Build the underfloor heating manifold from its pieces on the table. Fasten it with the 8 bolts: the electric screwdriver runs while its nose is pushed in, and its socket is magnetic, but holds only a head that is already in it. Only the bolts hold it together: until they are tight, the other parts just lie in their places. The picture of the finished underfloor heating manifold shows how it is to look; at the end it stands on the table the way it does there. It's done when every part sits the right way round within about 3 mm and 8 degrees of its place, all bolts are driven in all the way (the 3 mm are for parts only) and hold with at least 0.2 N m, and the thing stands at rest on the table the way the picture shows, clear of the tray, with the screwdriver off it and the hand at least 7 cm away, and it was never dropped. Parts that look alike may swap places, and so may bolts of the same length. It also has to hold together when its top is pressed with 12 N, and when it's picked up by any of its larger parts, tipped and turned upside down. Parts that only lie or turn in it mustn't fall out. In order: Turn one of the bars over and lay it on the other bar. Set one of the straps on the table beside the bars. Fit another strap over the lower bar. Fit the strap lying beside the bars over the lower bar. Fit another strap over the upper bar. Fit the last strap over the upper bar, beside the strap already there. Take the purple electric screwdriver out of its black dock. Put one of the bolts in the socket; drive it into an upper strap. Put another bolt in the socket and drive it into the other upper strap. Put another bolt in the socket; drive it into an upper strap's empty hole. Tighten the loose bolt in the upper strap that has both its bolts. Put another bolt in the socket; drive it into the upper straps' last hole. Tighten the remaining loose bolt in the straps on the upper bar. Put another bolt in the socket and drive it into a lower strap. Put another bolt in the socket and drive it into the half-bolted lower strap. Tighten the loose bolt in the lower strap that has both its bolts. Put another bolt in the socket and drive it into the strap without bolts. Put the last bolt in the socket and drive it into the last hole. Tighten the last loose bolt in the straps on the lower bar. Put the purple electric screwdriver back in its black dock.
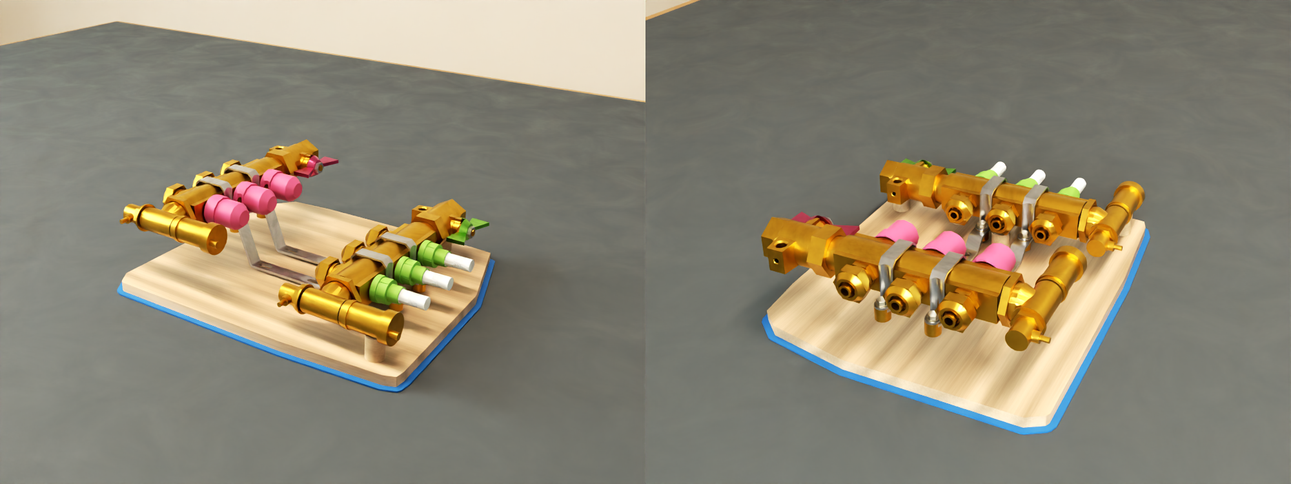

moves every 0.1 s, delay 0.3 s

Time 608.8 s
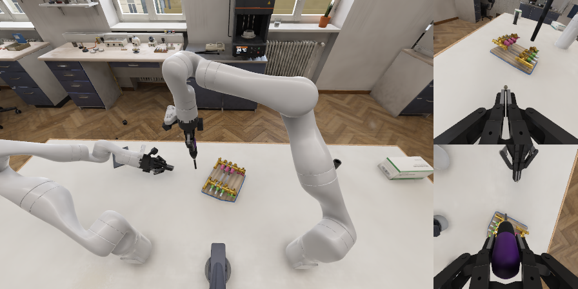C547 R473627369504600499496501600035e548553343 L443683379589546505514484402002e327599329

L538502490507502493500
L526502494505501495500
L517501497
hold
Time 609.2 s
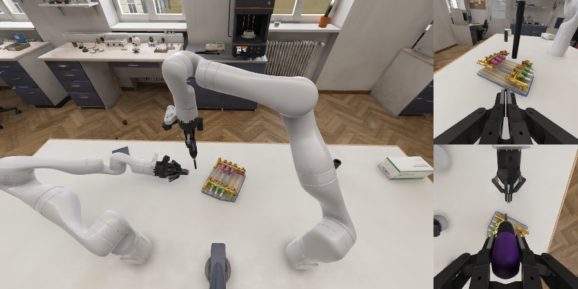C547 R473627369504600499496501600035e548553343 L463683373596529505507497400002e324624335

L503501499
hold
hold
hold
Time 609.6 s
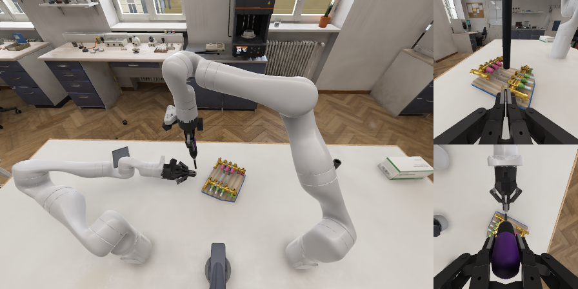C547 R473627369504600499496501600035e547553343 L471683371597524506506501400002e326634339

hold
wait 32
R500501500
R500503500
R499508501
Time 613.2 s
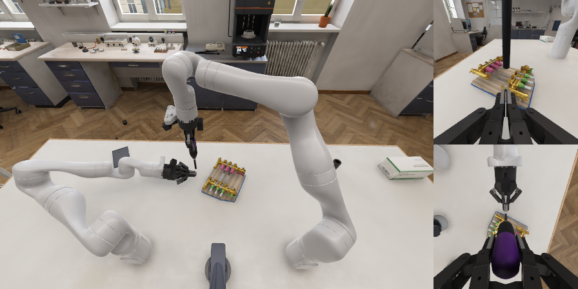C547 R473627369504600499496501600035e547553343 L471683371597525506506501400001e326634339

R499513501
R500514500
R500511500
R500507501
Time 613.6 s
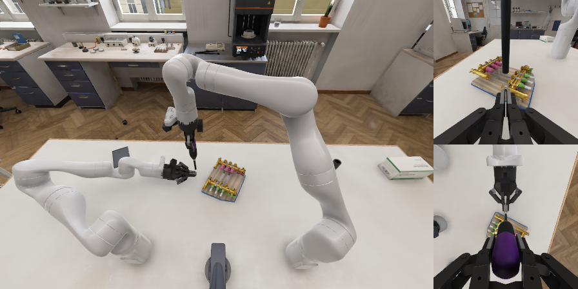C547 R473630370504600499496501600035e547554343 L471683371597525506506501400001e326634339

R500506501 L500499500
R500504500
hold
R500500499
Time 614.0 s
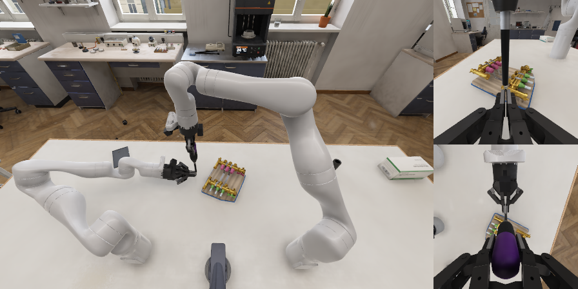C547 R473635370504600499496501600035e548554344 L471683371597525506506501400001e326634339

hold
R501501499
R501500500
R501499501
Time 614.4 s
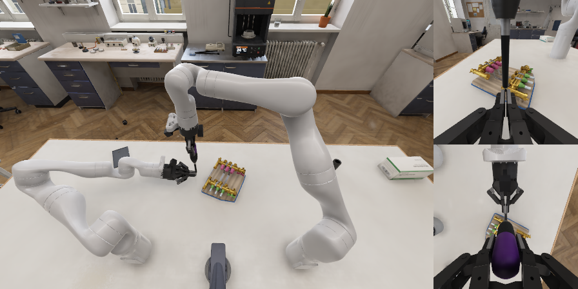C547 R473636369504600499496501600035e548554344 L471683371597525506506501400001e326634339

R500499501
R499499501
R498499500
R499500499
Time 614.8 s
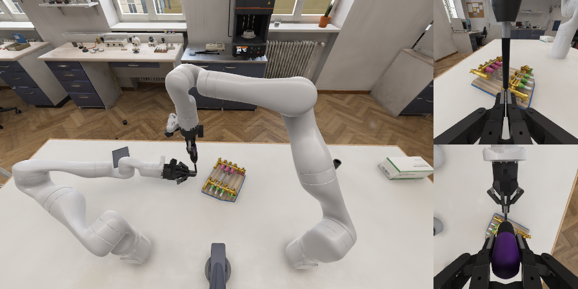C547 R473636370504600499496501600035e548554344 L471683371597525506506501400001e326634339

hold
hold
R500500500
hold
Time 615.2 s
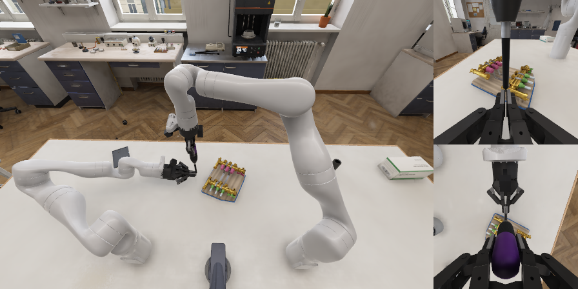C547 R472636369505600499496501600035e547555345 L471683371597525506506501400001e326634339

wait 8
L500500500500500499514
hold
L500500500500500500500
L497501500500500500487
L495501499
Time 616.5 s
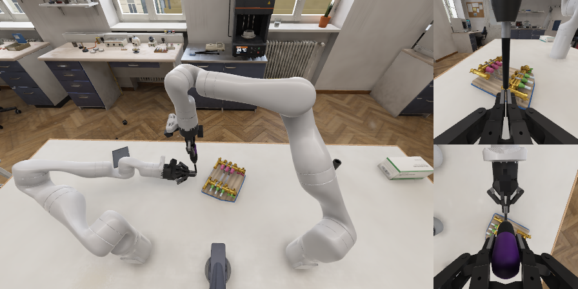C547 R473636369505600499496501600035e548554344 L471683371597524506506501400002e326634339

R501495500 L486501501498499501500
R502493499 L477500502495498502500
R507490499500504500500 L467500506489496503500
R515490498500508500500 L463499508481494504500
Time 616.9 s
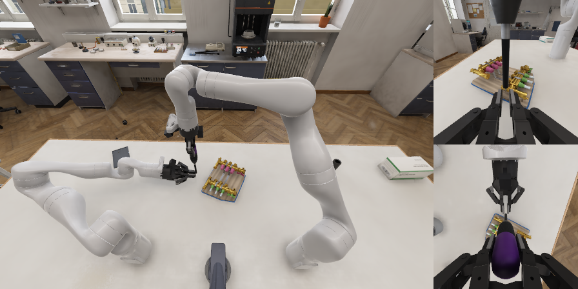C547 R473637369504600499496501600035e548554345 L470683371597524506506501400006e325634338

R528494497500513500500e527484492 L459499514474491506500
R538502495500518500500 L459498516470488507500
R542512495500520500500 L461499517469486508500
R541520495500520500500 L464500516469485507500e525437506
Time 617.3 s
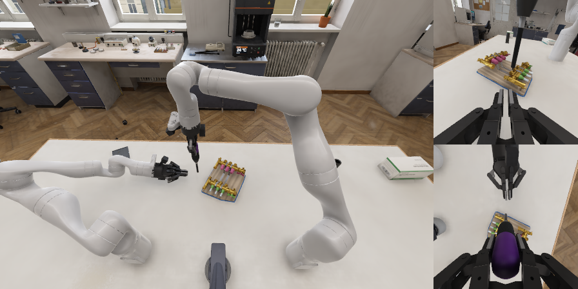C547 R476633369504600499502501600035e551552343 L458683373595529507512485402007e322622331

R535524495500517500500 L466500515470485507500
R527523496500513500500 L467500514472484507500
R518520497500509500500 L470500514474484506500
R511515499500506499500 L471500514475484506500
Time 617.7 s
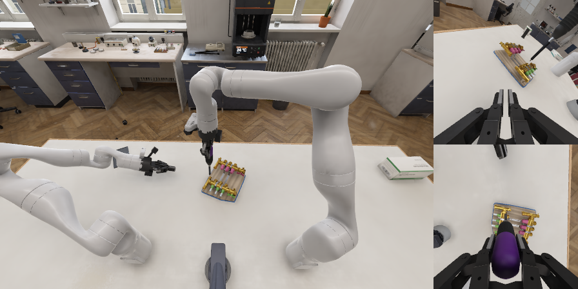C547 R492639367503600498529501596035e565544337 L441683380590543509533447422007e329595330

R505509500 L472500515476484506500
R502505500500501500500 L473501514478483505500
L474502514479483505500
R500499500 L473503513479482506500
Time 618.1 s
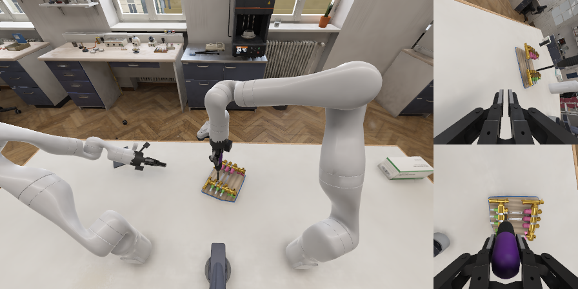C547 R500648366503600498543501590035e569541334 L427682386583555510554426459007e340577332

L475502513480482505500
L475502512481481505500
L476502513482481505500
L475501514482481505500
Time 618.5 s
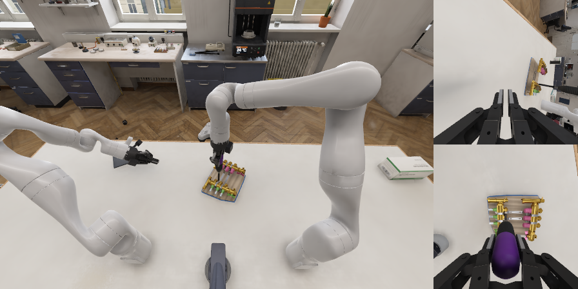C547 R501649366503600497544501590035e569541334 L416683392575565512565424500007e351568336

L475502513482480505500
L475501513484480505500
L476501512484479505500
L475501512484479505500
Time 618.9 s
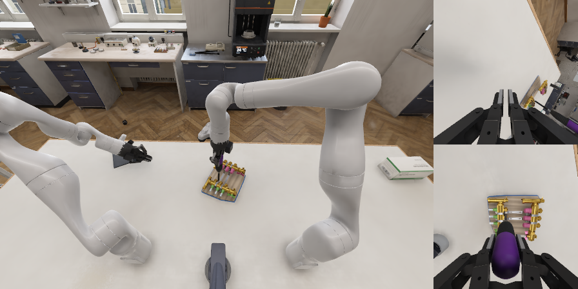C547 R501649366503600498544501590035e569541334 L405684397567573513564434539007e359563341

L476501512485479504500
L476503511486478504500
L477502512487478504500
L476501512488478504500
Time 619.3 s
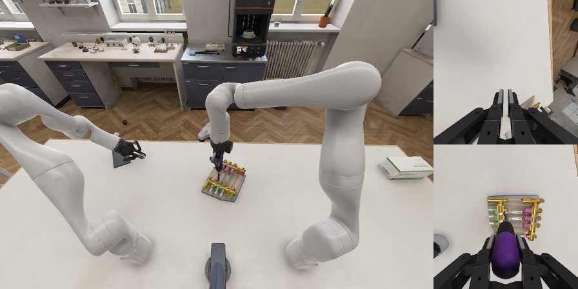C547 R501649366503600497544501590035e569541334 L394684403558581513551452571007e367560345

L475501512488477504500
L475502513489477504500
L475503513489477504500
L475504512489476504500e517504517
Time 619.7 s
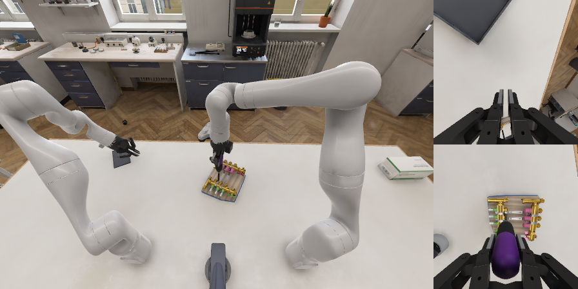C547 R501649366503600497544501590035e569541334 L384685408549586514525470592007e372560349

L473504514489472505500e526506523
L471504516489469505500e532510529
L469504516490468505500e532515531
L469505516492469505500e530519530
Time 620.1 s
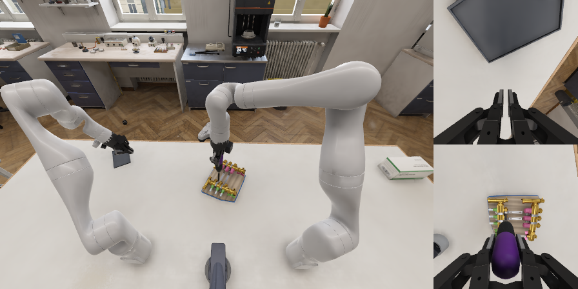C547 R501649366503600497544501590035e569541334 L373686413538591515492487599007e378561355

L471507514493471504500e526522529
L474507514495474504500e522523526
L476506513496475503500e517521521
L478508513496476503500
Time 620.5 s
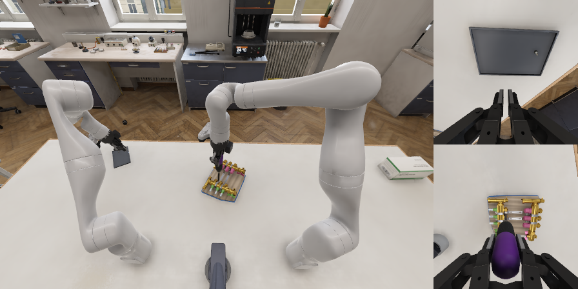C547 R501649366503600497544501590035e569541334 L360687421525596516448499586007e391567367

L477511511497476503500
L483511509498480503500
L488508505499486502500
L494504504500493501500
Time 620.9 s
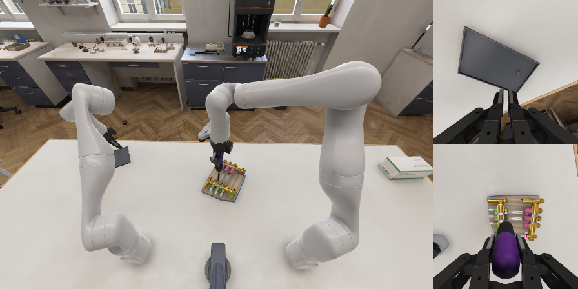C547 R501649366503600498544501590035e569541334 L349690426514598516420502560007e398576376

hold
hold
hold
hold
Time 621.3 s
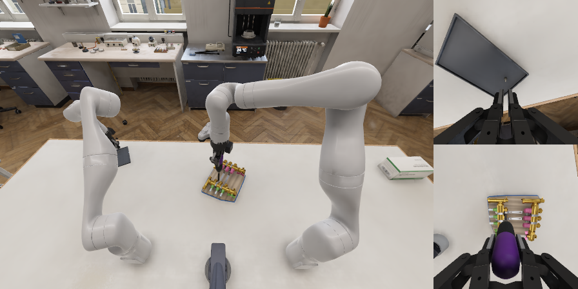C547 R501649366503600497544501590035e569541334 L344694429508598517409501541007e398581379

hold
hold
hold
hold
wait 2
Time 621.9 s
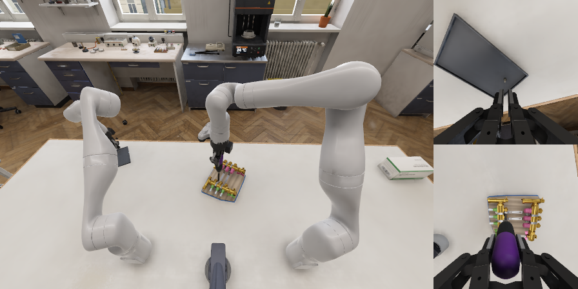C547 R501649366503600497544501590035e569541334 L344694429508598517409501541007e398581379

hold
hold
hold
hold
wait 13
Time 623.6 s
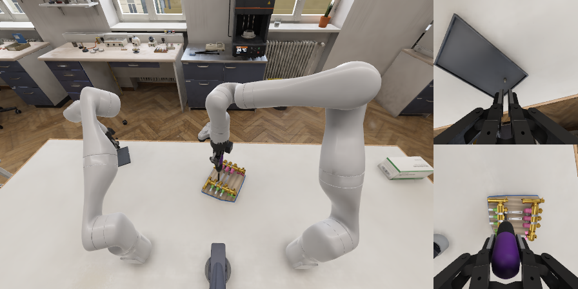C547 R501649366503600497544501590035e569541334 L344694429508598517409501541007e398581379

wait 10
R499501500
R498504500
R499508499
R499509498
R499508498
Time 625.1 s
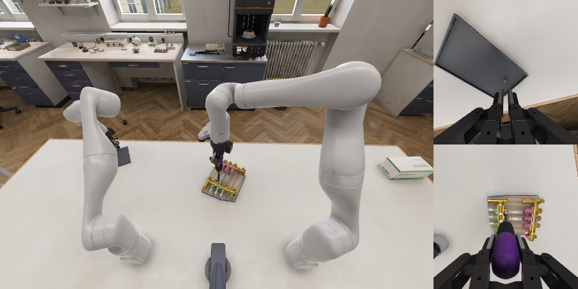C547 R501649366503600498544501590035e569542334 L344694429508598517409501541007e398581379

R499506499
R500504500
hold
hold
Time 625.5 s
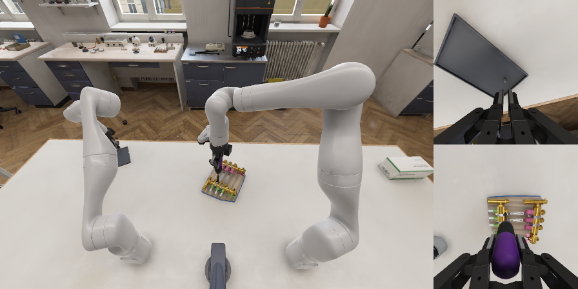C547 R500653366503600497544501590035e568542336 L344694429508598517409501541007e398581379

hold
hold
R500499500
hold
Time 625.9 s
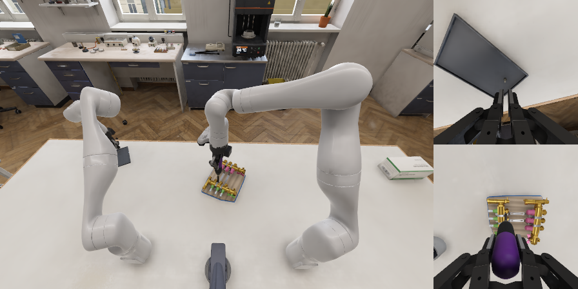C547 R500655366503600497544501590035e568543336 L344694429508598517409501541007e398581379

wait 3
R501499500
R501500500
R501501500
R500501500
R500501500
hold
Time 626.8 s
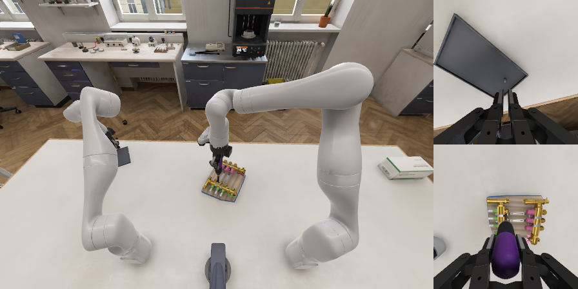C547 R500655366503600497544501590035e568543336 L344694429508598517409501541007e398581379

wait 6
R501501500
R501502499
R501503499
R501504499
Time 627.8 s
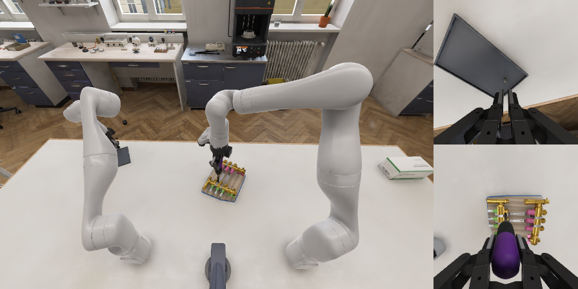C547 R500655366503600497544501590035e568543336 L344694429508598517409501541007e398581379

R500504500
R500504500
hold
hold
